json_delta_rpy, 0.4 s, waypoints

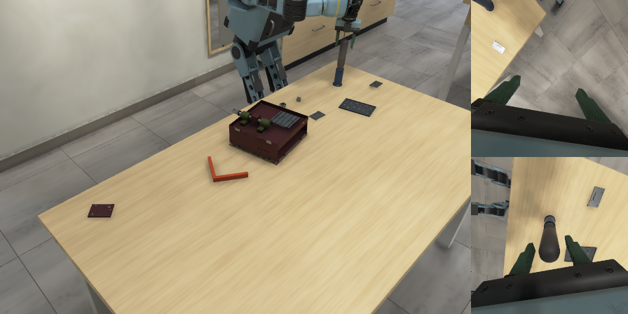R 468 -4 973, -1 -1 -100, 87 49 -1, 60. L 450 388 1142, -1 0 -100, -50 87 0, 110. Base. Camera 1443 -1679 1768, -56 55 -62, 70 72 0

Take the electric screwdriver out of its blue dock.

{"right": {"position": {"x": -1.2, "y": -0.1, "z": -36.0}, "rotation": {"roll": 0.1, "pitch": -0.1, "yaw": 0.1}}, "left": {"position": {"x": 0.0, "y": 0.1, "z": 0.3}}, "base": {"forward": 0.0, "left": -0.1, "turn_left": 0.0}}
